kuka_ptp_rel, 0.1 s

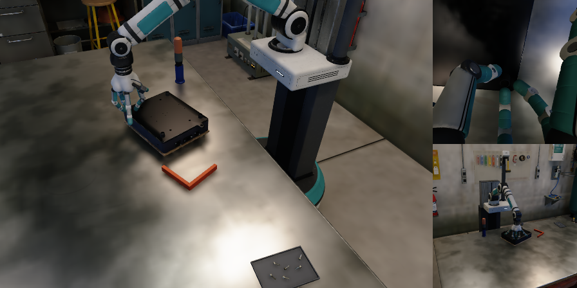R joints 2 52 70 0 58 29, 727 -23 79, 0 -1 -100, 86 -50 1, 26, tips 0 -21 147, 112 -36 130, 13 17 147, -12 17 147, -112 -36 131. Torso joints 623. Base. Camera 875 1030 773, -34 -68 -65, -91 42 2

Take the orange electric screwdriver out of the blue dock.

PTP_REL {A1 -0.03, A2 -0.30, A3 0.13, A4 0.00, A5 0.17, A6 0.03}
GRIP(26.1)
